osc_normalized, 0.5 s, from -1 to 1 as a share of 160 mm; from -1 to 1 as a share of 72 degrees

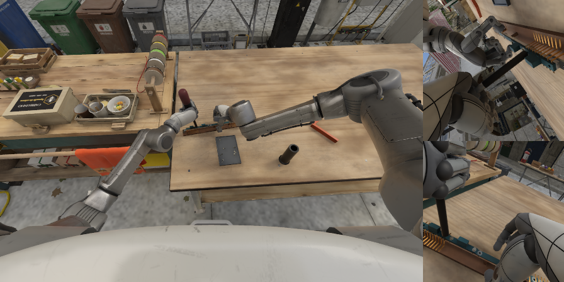R 623 -21 27, -5 26 -97, 98 20 0, 21, tips 15 25 122, 17 76 124, 6 47 80, -11 44 72. L 666 109 133, 99 15 -8, -15 99 -5, 0, tips 23 -68 113, 22 -45 68, 5 -43 69, -11 -41 63. Base. Head 0 58. Camera 124 0 683, 53 0 -85, 0 -100 0

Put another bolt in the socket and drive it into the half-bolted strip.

[0.000, 0.000, 0.000, 0.000, 0.000, 0.000, 0.60, 0.000, 0.000, 0.000, 0.000, 0.000, 0.000, 0.000, 0.000, 0.000, 0.000, 0.000, 0.000, -0.030, 0.148, -0.055, -0.189, -0.042, 0.004, 1.00, 0.000, 0.000, 0.000, 0.002, 0.006, -0.001, 0.000, 0.000, 0.000, 0.000, 0.000, 0.000, 0.000, 0.000, 0.000, 0.000, 0.000]
